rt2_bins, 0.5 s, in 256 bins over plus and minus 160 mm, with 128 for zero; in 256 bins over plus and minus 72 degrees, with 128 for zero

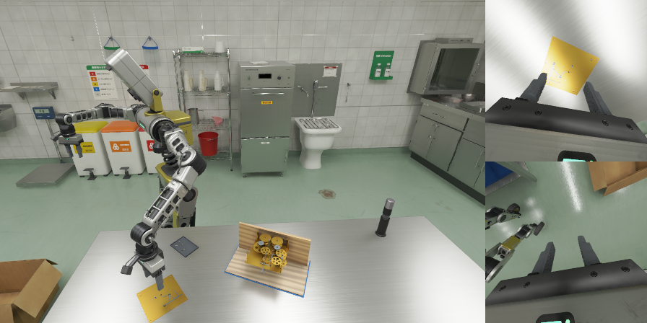R 430 -298 1047, 0 0 -100, 77 -64 0, 45. L 311 619 875, 0 0 -100, 23 -97 0, 72. Base. Camera 412 1314 1650, -51 -73 -44, -82 57 0

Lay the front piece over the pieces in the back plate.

0 128 128 128 128 128 128 150 125 137 123 127 128 132 89 128 128 128
